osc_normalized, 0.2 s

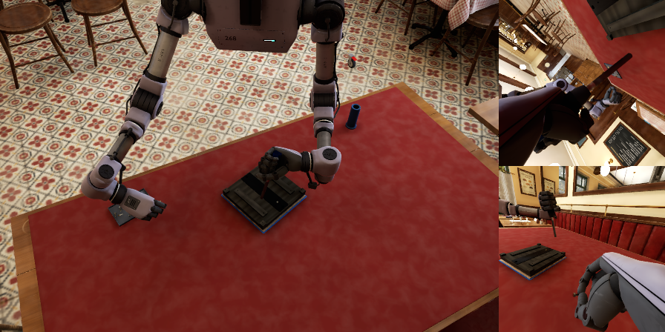R 466 -267 117, -38 36 -85, 49 86 15, 0, tips 15 40 108, 21 50 109, 5 43 71, -11 40 63, -27 38 56. L 430 55 279, 70 -70 14, 67 72 18, 0, tips 35 -63 104, 21 -37 68, 5 -37 68, -11 -32 65, -25 -30 62. Base. Camera 1161 96 1205, -63 -6 -77, -9 100 0

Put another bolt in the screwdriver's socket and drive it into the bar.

[0.080, 0.273, 0.084, 0.184, 0.224, -0.233, 1.00, 0.000, 0.000, 0.000, 0.000, 0.000, 0.000, 0.000, 0.000, 0.000, 0.000, 0.000, 0.000, 0.000, 0.000, 0.000, 0.053, -0.069, 0.159, -0.113, -0.106, -0.046, 1.00, 0.000, 0.000, 0.000, 0.000, 0.000, 0.000, 0.000, 0.000, 0.000, 0.000, 0.000, 0.000, 0.000, 0.000, 0.000, 0.000, 0.000, 0.000]
